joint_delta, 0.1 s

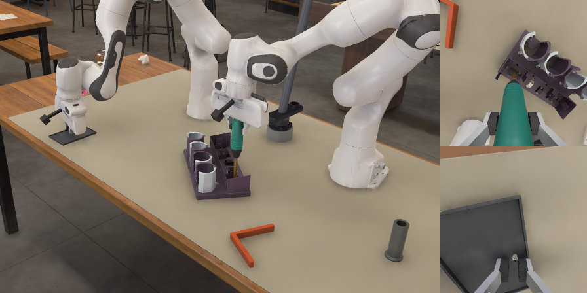R joints -10 34 -10 125 -13 20 -177, 577 -557 18, -2 -17 -98, -15 -97 17, 11. L joints -80 36 110 149 -44 53 64, 412 143 220, 2 0 -100, 0 -100 0, 36. Camera 1479 1068 888, -65 -61 -46, -70 72 4

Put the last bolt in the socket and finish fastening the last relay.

R500501500499500499500495 L500498498501498498501490
